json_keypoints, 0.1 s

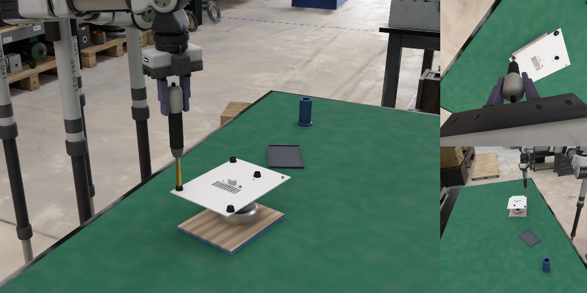R 568 -332 287, 1 0 -100, 50 86 1, 35. Base. Camera 1153 -1236 670, -43 81 -40, 88 47 -1
{"arm": {"points": [566.9, -332.1, 407.1, 553.8, -355.3, 287.0, 581.2, -308.1, 287.3]}, "base": [0.0, 0.0, 0.000]}

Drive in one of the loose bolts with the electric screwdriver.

{"arm": {"points": [567.5, -331.2, 406.1, 556.7, -350.2, 286.0, 579.2, -311.4, 286.3]}}
